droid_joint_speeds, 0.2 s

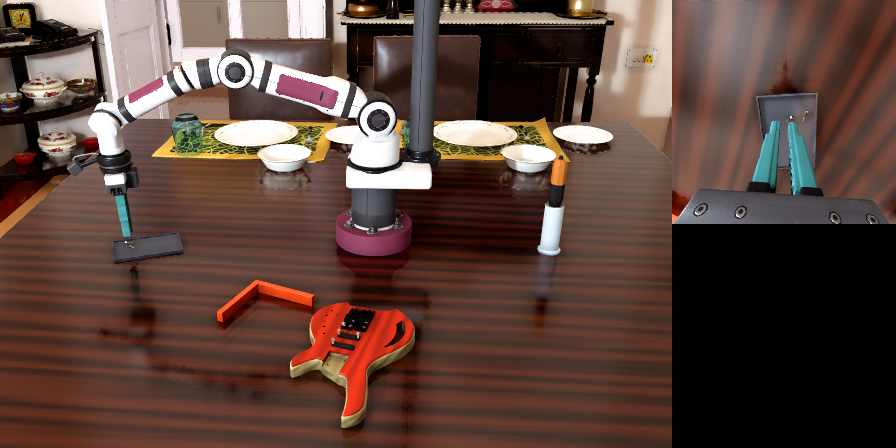R joints 81 64 52 -22 78 154, 83 -533 816, 0 3 -100, -98 -22 0, 10. Camera 1430 4 1467, -90 -6 -42, -6 100 -1

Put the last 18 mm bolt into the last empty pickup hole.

[-0.01, 0.32, -0.53, -0.43, 0.28, 0.44, 0.87]
